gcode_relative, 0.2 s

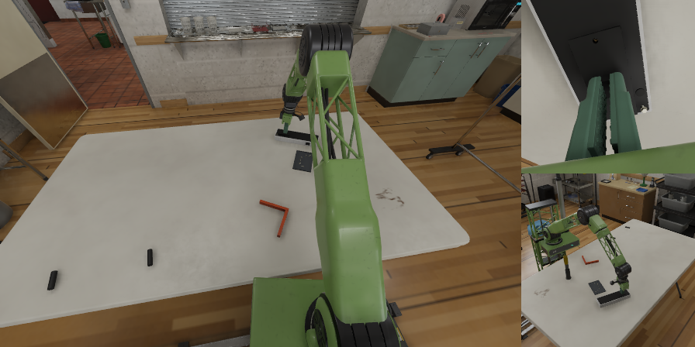R 993 82 36, -5 5 -100, -97 23 6, 7. Base. Head 2 48. Camera 19 197 747, 67 2 -74, 3 -100 0

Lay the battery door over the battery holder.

G91 G1 X0.2 Y0.2 Z-1.1 A-0.9 B-2.2 C0.0 S0.0
